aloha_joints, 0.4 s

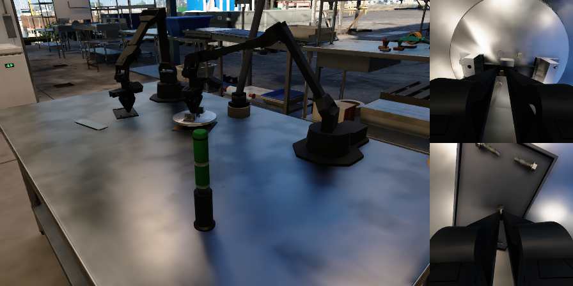R joints 19 4 129 0 47 -78, 345 -373 15, 0 0 -100, -99 -11 0, 3. L joints 70 35 70 -1 75 14, 233 -11 64, 1 0 -100, -84 -55 -1, 13. Camera 915 945 438, -58 -71 -40, -77 64 -3
[1.230, 0.602, 1.216, -0.013, 1.318, 0.243, 0.20, 0.327, 0.073, 2.246, -0.001, 0.822, -1.358, 0.04]

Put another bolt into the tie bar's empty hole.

[1.227, 0.601, 1.166, -0.013, 1.377, 0.243, 0.22, 0.328, 0.053, 2.217, 0.010, 0.882, -1.331, 0.00]
